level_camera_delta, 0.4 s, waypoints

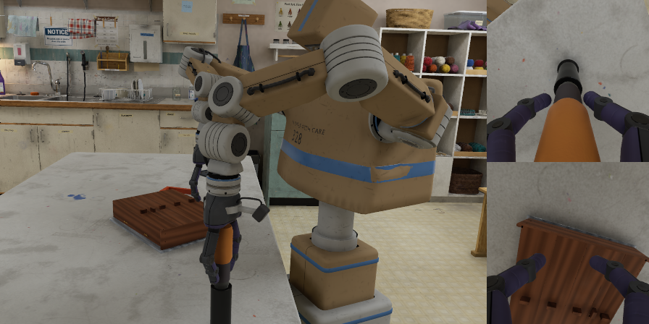R -97 371 1180, 0 100 0, -57 0 -82, 49, tips 0 -33 146, 0 33 147. L -28 366 713, 0 100 0, -45 0 -89, 36, tips 0 26 146, 0 -27 146. Base. Camera 506, 1 23 97, 100 -3 0

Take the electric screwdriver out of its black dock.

R500500500500500500501t500500500i500501500 L500500500500500500476t500485496i500518495 B500500500
